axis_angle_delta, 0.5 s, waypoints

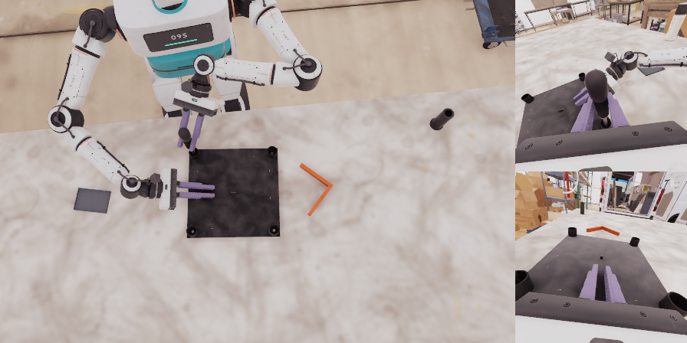R 576 -11 28, 17 92 -37, 98 -18 0, 17. L 442 -49 151, 71 -43 -56, -52 -86 -1, 29. Base. Camera 902 91 1375, -26 5 -96, 20 98 -1

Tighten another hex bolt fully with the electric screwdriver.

right position: 0.0 -0.1 -0.5; rotation: -0.83 0.55 -0.04 0.6
left position: 0.0 0.0 2.8; rotation: 0.65 0.76 0.04 0.2; gripper: 0.0
base: 0.0 0.0 0.0
